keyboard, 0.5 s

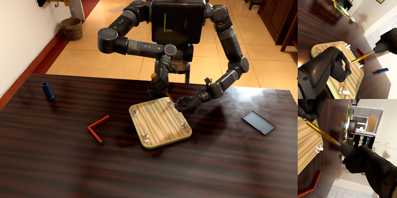R 1 713 805, -74 54 -40, 43 -8 -90, 0, tips 16 52 119, 25 50 126, 5 39 119, -10 38 73, -22 37 70. L 127 829 844, -93 24 29, 24 -21 95, 0, tips 18 -39 106, 19 -52 108, 7 -45 64, -10 -42 58, -22 -41 52. Base. Camera 943, -1 68 73, 100 1 0

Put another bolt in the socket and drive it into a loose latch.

L> a4 r4 s2
